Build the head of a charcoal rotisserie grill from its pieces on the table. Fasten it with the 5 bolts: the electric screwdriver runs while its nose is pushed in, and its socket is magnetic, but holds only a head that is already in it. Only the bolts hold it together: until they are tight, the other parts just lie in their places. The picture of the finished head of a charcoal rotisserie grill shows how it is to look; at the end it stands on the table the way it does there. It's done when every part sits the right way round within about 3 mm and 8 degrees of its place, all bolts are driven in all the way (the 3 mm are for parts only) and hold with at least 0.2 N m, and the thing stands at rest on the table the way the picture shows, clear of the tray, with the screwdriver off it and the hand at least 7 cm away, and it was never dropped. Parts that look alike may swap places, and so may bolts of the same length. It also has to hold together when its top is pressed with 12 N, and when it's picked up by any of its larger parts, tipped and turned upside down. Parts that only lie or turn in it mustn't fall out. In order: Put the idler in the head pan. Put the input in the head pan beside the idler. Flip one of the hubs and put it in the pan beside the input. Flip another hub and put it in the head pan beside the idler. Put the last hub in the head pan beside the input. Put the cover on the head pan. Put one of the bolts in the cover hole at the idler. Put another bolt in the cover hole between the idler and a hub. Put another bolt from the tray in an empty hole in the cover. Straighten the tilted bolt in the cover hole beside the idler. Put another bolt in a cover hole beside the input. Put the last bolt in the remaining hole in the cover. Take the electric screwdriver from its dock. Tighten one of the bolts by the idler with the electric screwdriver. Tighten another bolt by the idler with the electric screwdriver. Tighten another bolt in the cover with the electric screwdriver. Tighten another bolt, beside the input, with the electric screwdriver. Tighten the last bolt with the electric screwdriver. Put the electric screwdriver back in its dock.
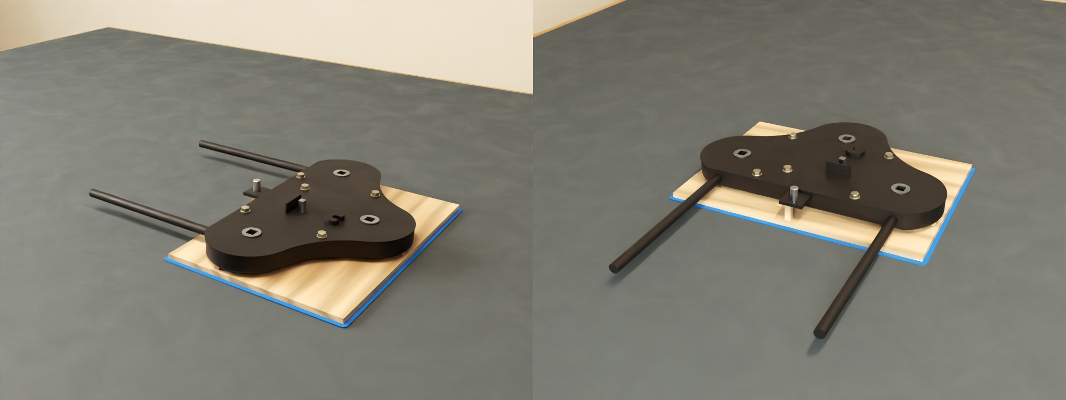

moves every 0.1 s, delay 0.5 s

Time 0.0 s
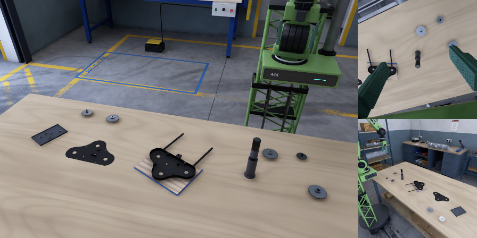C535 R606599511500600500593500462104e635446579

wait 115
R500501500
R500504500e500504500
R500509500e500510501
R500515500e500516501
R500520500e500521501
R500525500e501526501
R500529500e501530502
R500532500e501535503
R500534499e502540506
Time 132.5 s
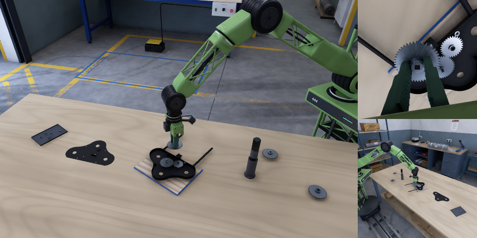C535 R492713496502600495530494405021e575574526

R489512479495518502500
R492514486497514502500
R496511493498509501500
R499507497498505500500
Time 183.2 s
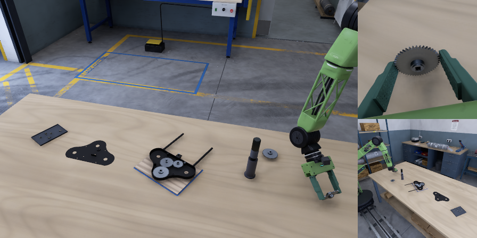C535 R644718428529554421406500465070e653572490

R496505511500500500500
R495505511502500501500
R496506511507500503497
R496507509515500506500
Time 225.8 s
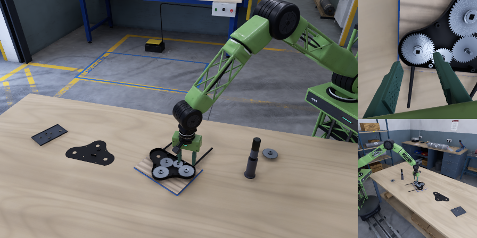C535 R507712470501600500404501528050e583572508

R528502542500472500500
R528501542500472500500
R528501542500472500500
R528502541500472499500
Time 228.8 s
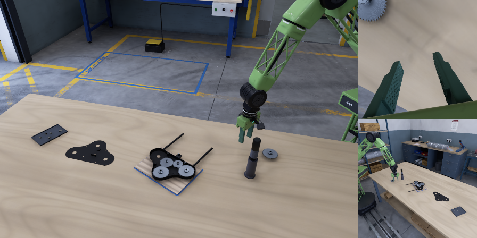C535 R583715510500600499424499435050e640551524

B489507498
hold
hold
hold
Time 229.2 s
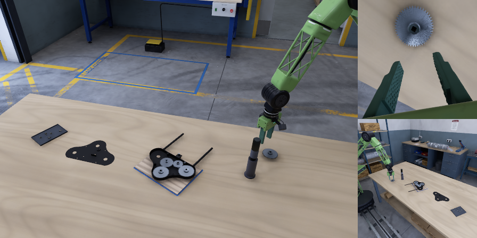C535 R601715508500600499423499436050e656551522

hold
hold
hold
hold
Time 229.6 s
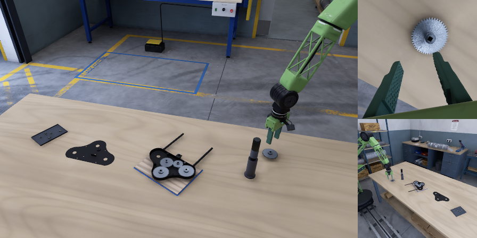C535 R608715508500600499423499437050e662551521

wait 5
R500502498
R499504495
R498508491
R497511488
R497513485
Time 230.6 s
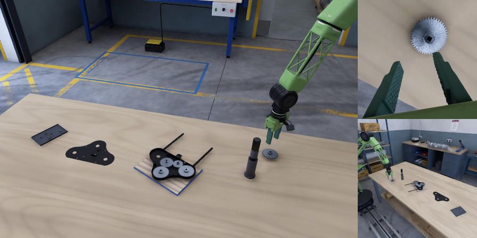C535 R608715508500600499423499437050e662551521

R497512485
R497509489
R498506494
hold
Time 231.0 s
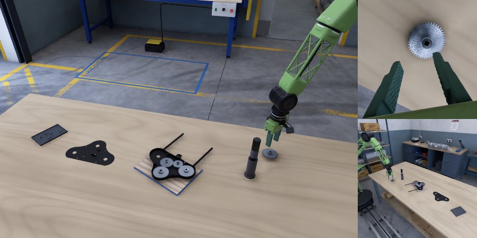C535 R607718505500600499423500437050e661552520

R500500499
hold
hold
hold
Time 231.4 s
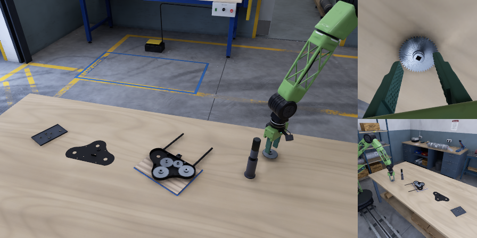C535 R606722500500600500423500437050e658558515

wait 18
R500501500500500500479
R500503500
R500505500
R500508500
R500510500
R500511500
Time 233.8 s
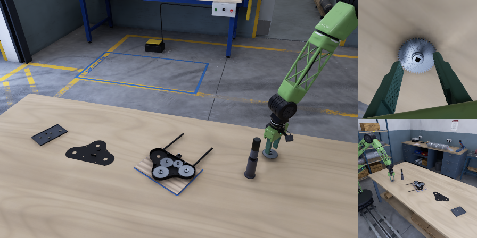C535 R606723499500600499423499437046e658558515

R500509500
R500505500
R500502500
hold
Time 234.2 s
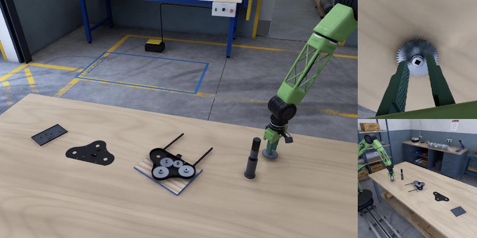C535 R606725499500600499423500437029e657559514

R500502500500500500490
R500502500500500500490
R500501500500500500491
hold
hold
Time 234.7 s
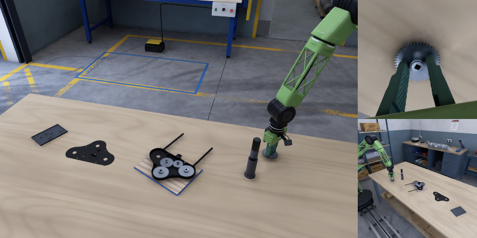C535 R606728499500600499423499437029e655562514

R500501500500500500492
hold
hold
hold
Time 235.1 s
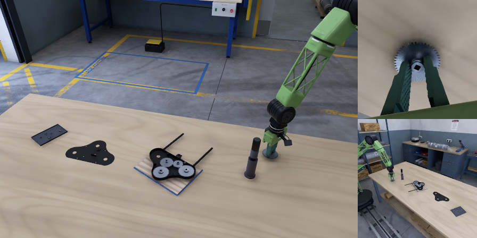C535 R606728499500600500423500437022e655562514

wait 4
R500499500
R500497500
R500492500
R500487500
R500482500
R500479500
R500477500
R500477500
R500484500
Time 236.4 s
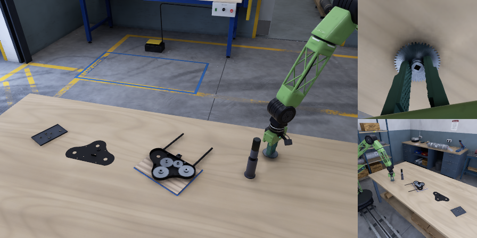C535 R606726499500600500423500437021e657560514

R500490500
hold
hold
hold
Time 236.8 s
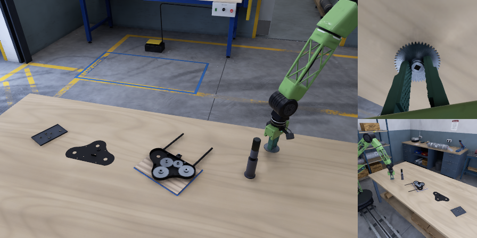C535 R606718499500600499423499437021e661554515

hold
hold
hold
hold
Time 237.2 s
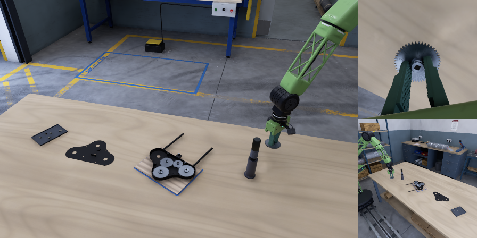C535 R606713499500600499423500437021e663551516

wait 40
R497499501
R493499504
R485500509
R476500513
R470500516
R469499517
R475499514
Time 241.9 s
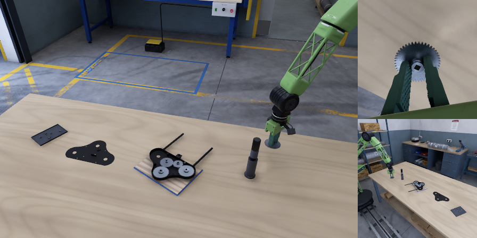C535 R605713500500600500423500437021e663552517

R484499509
R492499504
R497499502
R499500501
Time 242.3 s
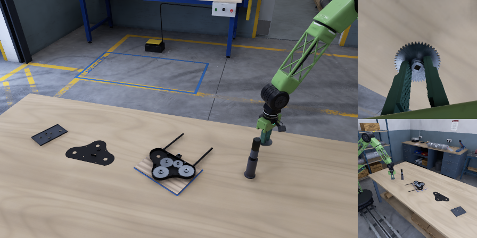C535 R596713505500600499423500437021e659555520

hold
hold
hold
B501499500
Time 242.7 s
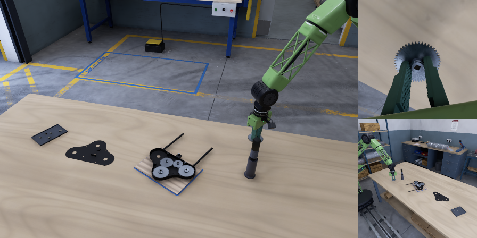C535 R588713509500600499423500437021e656558524

B506496501
B515490502
B525482504
B533475505
B540470506
B545467507
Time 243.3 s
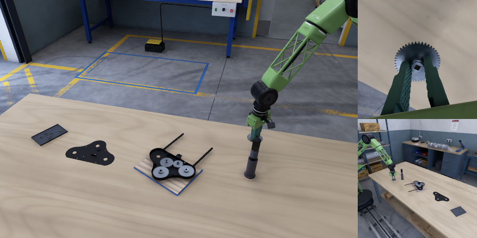C535 R587713510500600500423500437021e656558524

B549464508
B551462509
B551461509
B549461508
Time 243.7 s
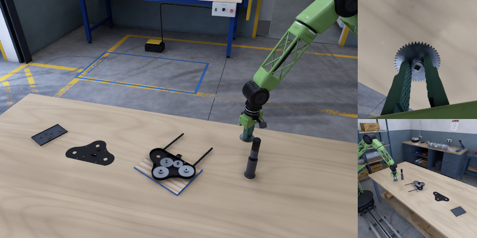C535 R576713510500600500423499436021e644558526

B546463507
B542467507
B536472506
B528477505
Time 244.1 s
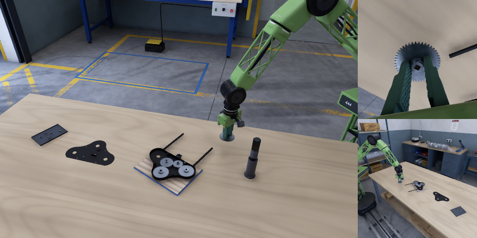C535 R552713512500600499425500434021e620558529

B519483503
B511491502
hold
hold
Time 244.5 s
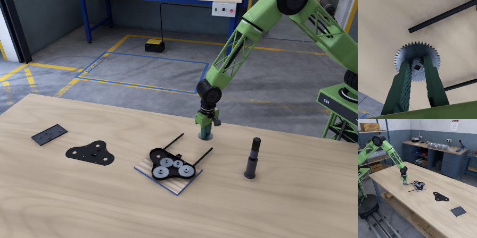C535 R528713514500600499426500432021e595558533

hold
hold
hold
hold
